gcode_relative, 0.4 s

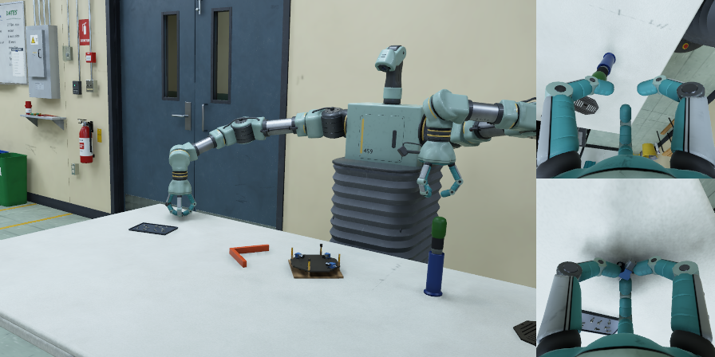R 382 -702 7, 0 1 -100, -20 98 1, 15, tips 0 -16 131, 18 10 132, -9 5 131. L 437 301 251, 0 0 -100, -68 -73 0, 36, tips 0 26 132, 23 -13 133, -22 -13 133. Base. Camera 1809 721 538, -80 -57 -18, -58 81 3

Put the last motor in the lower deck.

T1 G91 G1 X13.1 Y38.8 Z24.1 A0.0 B0.1 C-1.0 S0.1
T1 M100 (thumb) 0.0 -0.8 1.3
T1 M100 (index) 1.0 -1.0 0.0
T1 M100 (middle) -0.8 0.9 1.1
T2 G91 G1 X0.0 Y0.0 Z0.0 A0.0 B0.0 C0.0 S36.1
